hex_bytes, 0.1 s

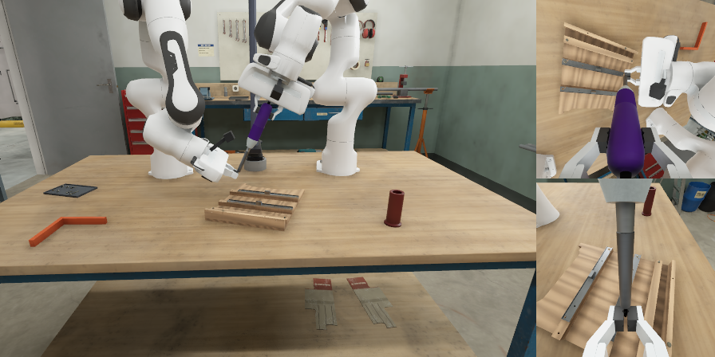R -104 300 895, 86 51 3, 4 0 -100, 4. L -10 118 900, -42 91 -1, -91 -42 -4, 33. Camera 1186, 0 33 94, 100 0 0

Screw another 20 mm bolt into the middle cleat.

800800800800800800CBB800800800800800800FFB
